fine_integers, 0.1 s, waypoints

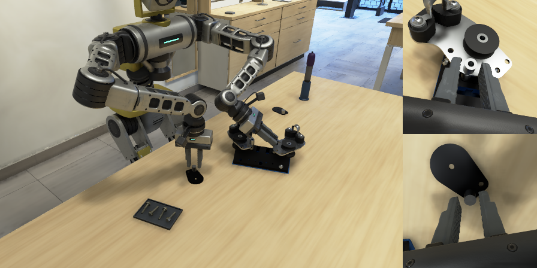R 368 -176 32, 0 0 -100, -87 -49 0, 24. L 532 42 85, 74 32 -59, 40 -92 0, 24. Base. Camera 919 -796 638, -55 66 -51, 77 64 0
36847,-17622,3245,27119,-15818,-64,2409,53184,4189,8499,-25914,-5350,-13239,2403,0,0,0

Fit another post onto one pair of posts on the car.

36885,-17683,2468,27123,-15835,-47,2408,53206,4199,8524,-25832,-5283,-13394,2403,50,1,-1
